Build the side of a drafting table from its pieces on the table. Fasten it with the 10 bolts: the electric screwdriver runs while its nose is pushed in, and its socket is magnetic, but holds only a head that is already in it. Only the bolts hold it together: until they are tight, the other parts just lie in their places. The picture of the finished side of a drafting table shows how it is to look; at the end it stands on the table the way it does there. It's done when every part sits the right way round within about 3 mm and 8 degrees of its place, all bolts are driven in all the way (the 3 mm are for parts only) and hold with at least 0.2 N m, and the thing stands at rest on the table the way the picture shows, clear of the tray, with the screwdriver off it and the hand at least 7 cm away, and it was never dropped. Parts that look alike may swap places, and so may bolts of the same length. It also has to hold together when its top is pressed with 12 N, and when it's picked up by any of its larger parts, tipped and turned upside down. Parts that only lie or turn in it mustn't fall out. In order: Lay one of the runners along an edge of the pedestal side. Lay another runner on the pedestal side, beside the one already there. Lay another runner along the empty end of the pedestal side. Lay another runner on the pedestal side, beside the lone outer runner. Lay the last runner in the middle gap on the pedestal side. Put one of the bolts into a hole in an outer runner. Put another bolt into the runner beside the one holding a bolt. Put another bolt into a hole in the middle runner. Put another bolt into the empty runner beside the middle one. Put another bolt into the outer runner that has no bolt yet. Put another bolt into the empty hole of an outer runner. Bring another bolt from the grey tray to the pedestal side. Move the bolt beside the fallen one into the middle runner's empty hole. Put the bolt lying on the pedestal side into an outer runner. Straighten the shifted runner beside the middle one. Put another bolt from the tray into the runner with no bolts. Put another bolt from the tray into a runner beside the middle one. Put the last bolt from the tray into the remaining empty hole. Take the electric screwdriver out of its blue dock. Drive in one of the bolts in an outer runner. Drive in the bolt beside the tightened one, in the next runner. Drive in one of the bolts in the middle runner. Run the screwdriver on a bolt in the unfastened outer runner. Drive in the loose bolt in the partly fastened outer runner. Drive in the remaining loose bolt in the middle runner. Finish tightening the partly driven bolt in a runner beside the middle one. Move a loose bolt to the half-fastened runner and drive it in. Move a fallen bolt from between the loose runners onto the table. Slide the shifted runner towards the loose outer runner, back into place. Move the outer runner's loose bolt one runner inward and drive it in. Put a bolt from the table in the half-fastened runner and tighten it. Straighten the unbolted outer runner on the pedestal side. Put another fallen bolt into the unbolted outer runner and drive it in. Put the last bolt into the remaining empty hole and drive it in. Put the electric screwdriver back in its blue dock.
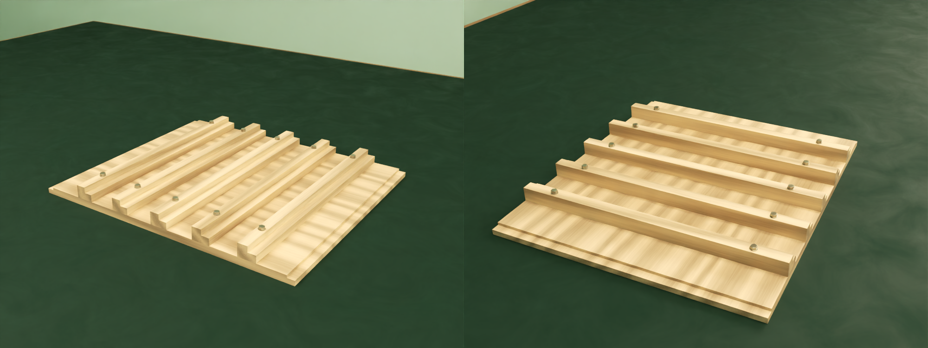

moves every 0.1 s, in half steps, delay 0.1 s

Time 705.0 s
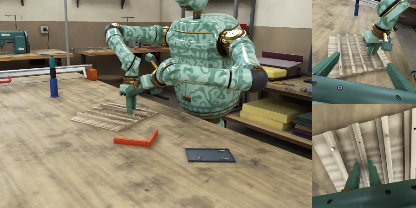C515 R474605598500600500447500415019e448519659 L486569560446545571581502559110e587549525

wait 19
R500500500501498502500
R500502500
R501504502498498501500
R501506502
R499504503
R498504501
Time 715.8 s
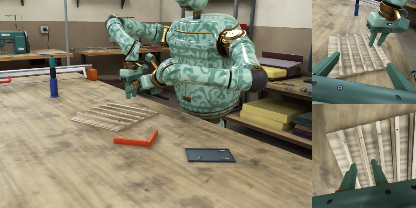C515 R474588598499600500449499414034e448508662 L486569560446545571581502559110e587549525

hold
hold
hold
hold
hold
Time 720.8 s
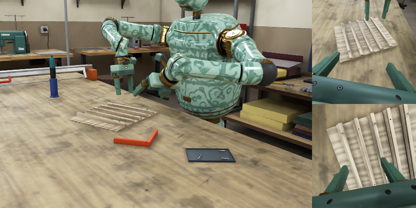C515 R465585605513598482442493419089e440513684 L496572546449562559584522549105e595542523

R454482543474510476500 L549510433462512501500
R451480545472510473504 L545508438465512502466
R444478552470512470500 L541508443468512500500
R439474556469514465500 L543508445470512498476
R435472558468514464500 L545508441467514498500
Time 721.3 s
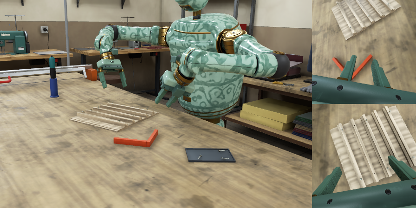C515 R453579617531585457431489428110e440522713 L509575528453578540588538529036e604536524

R434470559467512462500 L549510433462516497495
R435468561469510461500 L554512425458520495500
R439470556471510464500 L559514419454522492500
R447474547474508469500e511510524 L561520415448524491500
R458478538479504473500 L561524415446528488500
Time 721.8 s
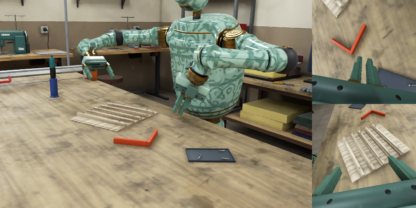C515 R436571632548556432421494439110e446530732 L522577510460590517591541500011e611532525

R472482526485502481500 L555530420444530485500
R482490517492502488500 L547534427442530481500
R491494508497502495500 L540536444446528481500
L530538458454524482500
L520536472466518485500
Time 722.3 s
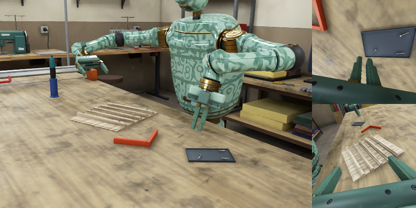C515 R428567638553540425419499442110e447531734 L534585491472594480590518460011e618530527

L512530482476514490500
L504520492487508495500
L502514499493502497500
hold
hold
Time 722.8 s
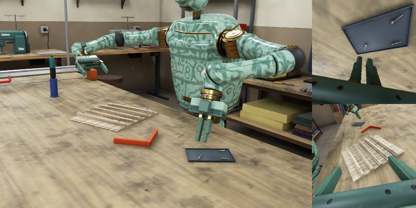C515 R428567638553540425418499442110e447531734 L537592486477591464586501448011e618532528

hold
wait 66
L502502499
L502510499
L501522502
L501534502
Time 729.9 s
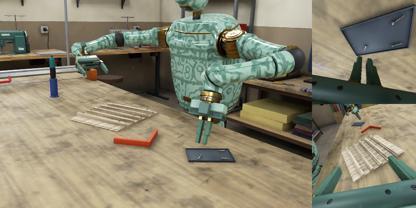C515 R428567638553540425419499442110e447531734 L537594486477591464586501449011e618532528

L500540500
L500536500
L501528502
L501520502
L501512502
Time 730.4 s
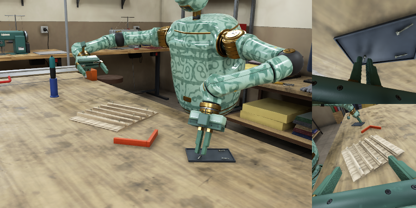C515 R428567638553540425419499442110e447531734 L537602486477591464586501449011e616534527

L503508501
L502504499
hold
hold
L500500500500500500489
hold
